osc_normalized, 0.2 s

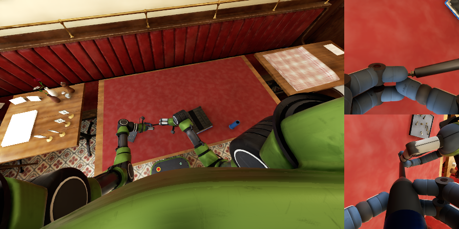R 429 -19 921, 31 71 -64, 7 65 76, 19, tips 0 -18 128, 12 19 130, -12 17 129. L 465 73 834, 27 -59 -76, -64 -70 32, 0, tips 0 3 128, 12 -3 130, -12 -3 130. Base. Camera 94 -14 1737, 43 -10 -90, -23 -97 0

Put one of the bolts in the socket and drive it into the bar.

[0.000, 0.000, 0.000, 0.000, 0.000, 0.000, 0.93, 0.000, 0.000, 0.000, 0.000, 0.000, 0.000, 0.000, 0.000, 0.000, -0.003, -0.005, 0.006, 0.000, 0.000, 0.000, 1.00, 0.000, 0.000, 0.000, 0.000, 0.000, 0.000, 0.000, 0.000, 0.000, 0.000, 0.000, 0.000]
